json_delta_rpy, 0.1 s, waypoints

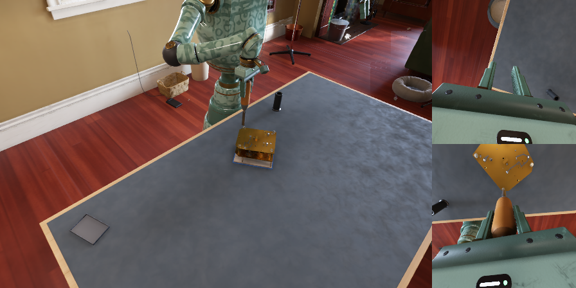R 406 -313 281, 0 0 -100, 13 -99 0, 37. L 485 437 442, 30 14 -94, 10 -99 -12, 33. Base. Camera 1026 -1047 866, -54 50 -68, 68 74 0

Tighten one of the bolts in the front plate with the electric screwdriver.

{"right": {"position": {"x": 2.6, "y": 0.6, "z": -0.2}, "rotation": {"roll": -0.1, "pitch": -0.1, "yaw": 0.0}, "grip": 0.24}, "left": {"position": {"x": -0.7, "y": 0.2, "z": 0.7}, "rotation": {"roll": -0.2, "pitch": 0.4, "yaw": 0.5}}, "base": {"forward": 0.0, "left": 0.1, "turn_left": 0.0}}
